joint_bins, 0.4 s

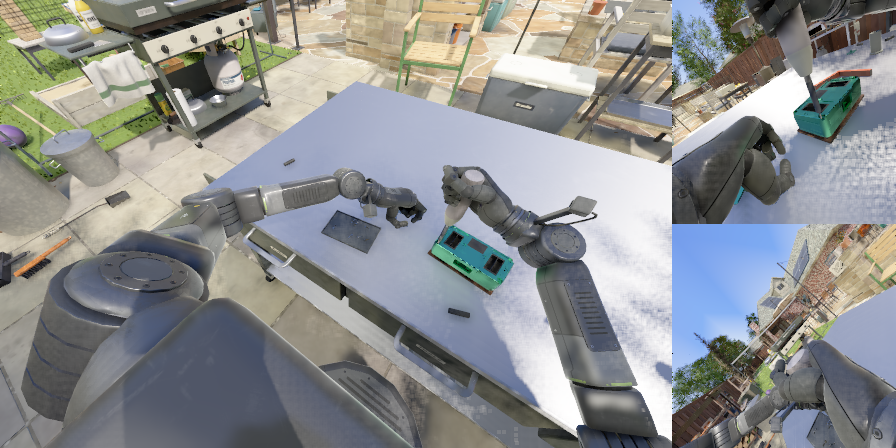R joints 42 13 -39 83 120 -45 8, 473 104 254, -50 87 7, 86 48 17, 0, tips 36 64 102, 20 35 73, 6 34 74, -9 29 70, -21 27 69. L joints 44 46 -55 89 89 -33 -20, 532 138 35, 8 -41 -91, -73 60 -33, 1, tips 18 -35 106, 18 -59 108, 6 -43 74, -10 -40 66, -21 -39 59. Torso joints 267. Base. Head 36 50. Camera 85 47 589, 48 38 -79, 58 -81 -4

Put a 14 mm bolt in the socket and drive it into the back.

128 127 128 126 128 127 126 0 128 128 128 128 128 128 128 128 128 128 128 128 128 128 128 128 128 128 128 128 128 128 3 128 128 128 128 128 128 128 128 128 128 128 128 128 128 128 128 128 128 128 128 128
